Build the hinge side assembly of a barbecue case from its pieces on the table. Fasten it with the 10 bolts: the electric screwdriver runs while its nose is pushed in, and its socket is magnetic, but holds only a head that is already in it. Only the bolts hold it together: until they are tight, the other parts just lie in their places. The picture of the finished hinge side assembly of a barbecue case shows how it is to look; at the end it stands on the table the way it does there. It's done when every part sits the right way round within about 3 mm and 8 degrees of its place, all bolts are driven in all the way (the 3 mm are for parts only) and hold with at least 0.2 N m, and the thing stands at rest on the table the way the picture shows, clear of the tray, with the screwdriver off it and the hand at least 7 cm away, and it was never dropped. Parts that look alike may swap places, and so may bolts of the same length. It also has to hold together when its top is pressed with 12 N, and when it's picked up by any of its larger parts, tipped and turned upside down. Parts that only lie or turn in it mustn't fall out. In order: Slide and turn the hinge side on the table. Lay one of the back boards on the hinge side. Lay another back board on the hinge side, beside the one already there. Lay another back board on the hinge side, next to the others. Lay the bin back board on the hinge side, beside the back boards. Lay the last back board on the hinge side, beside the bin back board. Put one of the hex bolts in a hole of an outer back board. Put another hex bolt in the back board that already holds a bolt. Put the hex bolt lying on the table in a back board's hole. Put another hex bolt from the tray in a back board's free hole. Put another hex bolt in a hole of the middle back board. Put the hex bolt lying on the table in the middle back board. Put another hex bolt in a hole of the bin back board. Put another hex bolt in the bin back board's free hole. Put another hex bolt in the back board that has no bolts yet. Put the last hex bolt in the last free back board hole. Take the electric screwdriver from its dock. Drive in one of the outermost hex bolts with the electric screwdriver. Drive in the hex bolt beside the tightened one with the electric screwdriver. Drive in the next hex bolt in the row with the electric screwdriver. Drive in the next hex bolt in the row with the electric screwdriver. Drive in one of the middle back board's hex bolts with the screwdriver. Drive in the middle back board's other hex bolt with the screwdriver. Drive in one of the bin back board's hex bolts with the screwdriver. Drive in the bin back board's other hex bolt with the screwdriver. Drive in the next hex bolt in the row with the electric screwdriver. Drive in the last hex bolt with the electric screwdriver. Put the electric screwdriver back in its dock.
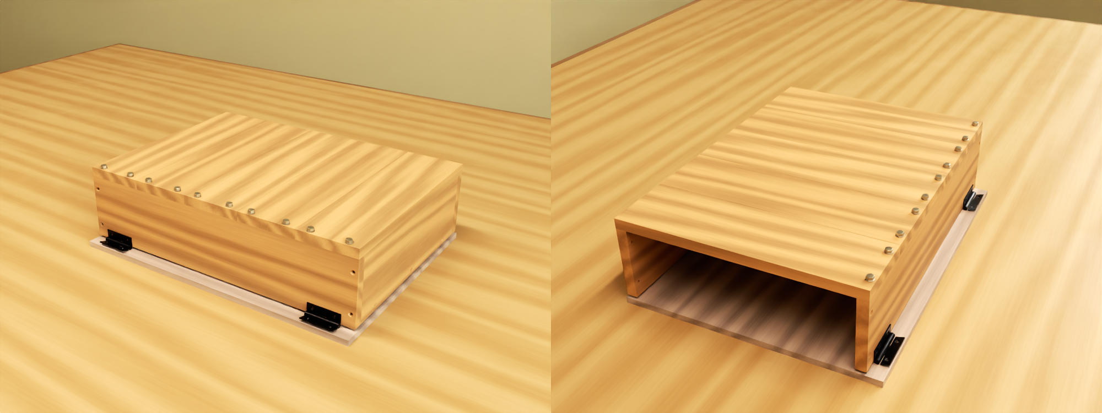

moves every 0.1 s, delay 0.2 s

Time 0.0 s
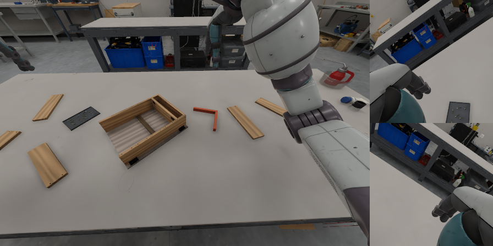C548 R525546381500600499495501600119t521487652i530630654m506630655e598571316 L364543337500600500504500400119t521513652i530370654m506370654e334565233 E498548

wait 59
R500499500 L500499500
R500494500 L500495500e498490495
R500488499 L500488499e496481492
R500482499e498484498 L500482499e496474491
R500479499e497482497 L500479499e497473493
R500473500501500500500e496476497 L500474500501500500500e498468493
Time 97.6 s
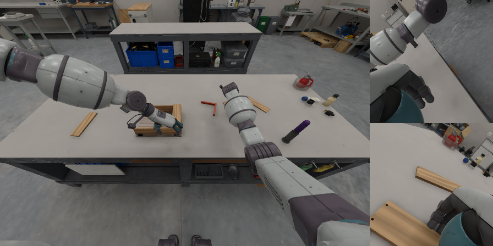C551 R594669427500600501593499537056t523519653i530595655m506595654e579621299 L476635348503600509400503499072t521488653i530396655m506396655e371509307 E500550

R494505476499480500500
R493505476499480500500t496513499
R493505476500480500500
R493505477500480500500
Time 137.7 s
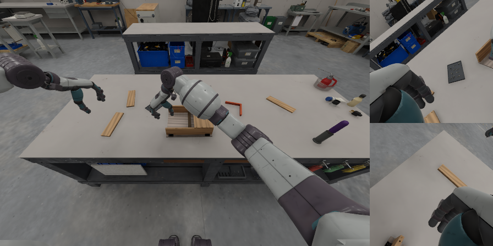C551 R467634380521597506402522497066t521515653i530602655m506601654e564606315 L385600366500600500474500404072t521488653i530396655m506396655e329524240 E500550

L492498497500499501500
L489498497500498501500
L487497496500498501500
L485497495501498502500
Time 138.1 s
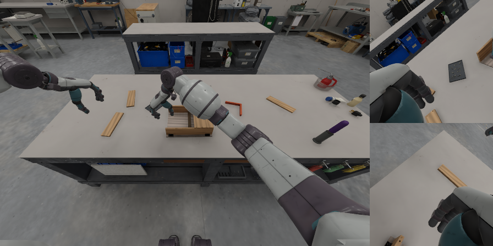C551 R467634380521598506402522497066t521515653i530602655m506601654e564606315 L382600365499600500475500403072t521488653i530396655m506396655e328526237 E500550

L483496494501498502500e497508486
L481497493500497501500
L481497492500497501500
L481500491500497502500
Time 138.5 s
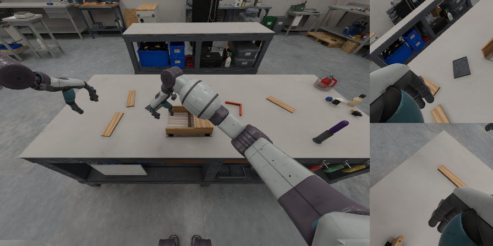C551 R467634380521597506402522497066t521515653i530602655m506601654e564606315 L376599363497600501478500402072t521488653i530396655m506396655e327530232 E500550

L481498491500497502500
L482498492500497501500e498520485
L484501491500497500500e499524486
L486503491499497500500e500527488
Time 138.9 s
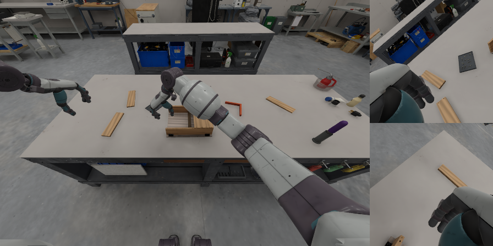C551 R467634380521598506402522497066t521515653i530602655m506601654e564607315 L368598360496600501482500402072t521488653i530396655m506396655e326537226 E500550

Re500498500 L488501493e501527490
L490503494500498500500e502528492
L493506495500498500500e503533494
L496518493e505541497
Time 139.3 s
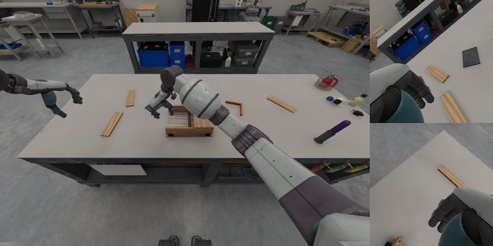C551 R467633379521597506402522497066t521515653i530602655m506601654e565605315 L363596356496600501486500401072t521488653i530396655m506396655e326545220 E500550

L499508498499499499500e506538500
L502503501e506529503
L506509500499501499500e507531505
L509506503e508532508
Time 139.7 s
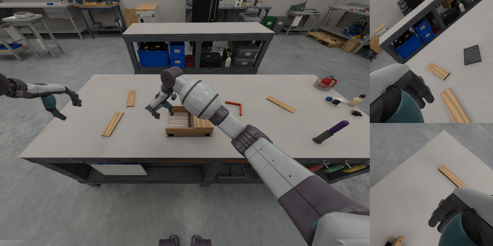C551 R467633380521597507402521497066t521515653i529602655m506601654e565606315 L361600355497600500488500401072t521488653i530396655m506396655e329561221 E500550

L511503505500502499500e508529511
L513505505499502499500e509529513
L515502507499502499500e510528515
L517500508500503499500e511525517
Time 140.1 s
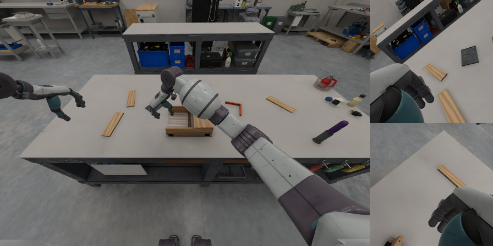C550 R467634379521597506402522497066t521515653i530602655m506601654e564607315 L365603356498600499485499401072t521488653i530396655m506396655e332573224 E500550

L518501509500503499500e511524517
L518500510500503499500e511521518
L518499509500503499500e510518518
L518498509500503500500e510516518
